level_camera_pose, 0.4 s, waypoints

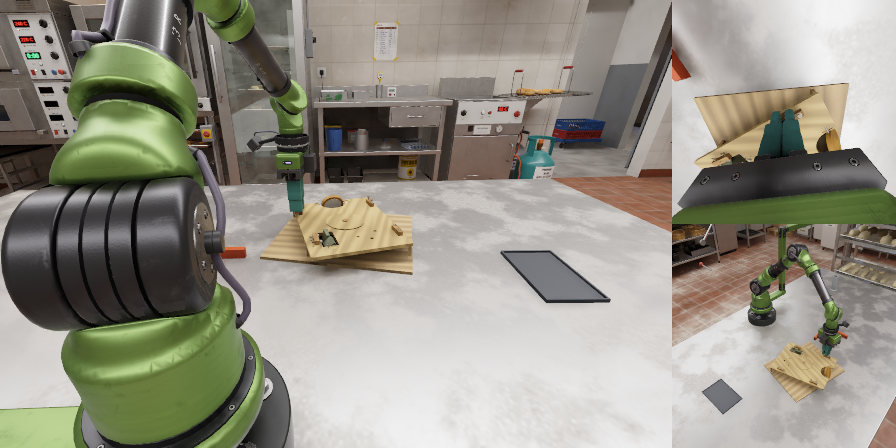R -91 256 647, 0 100 0, 12 0 99, 6. Camera 314, -1 43 90, 100 1 0
R477564412500600500512500599006

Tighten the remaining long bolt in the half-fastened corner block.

R477564412500600500517500599011
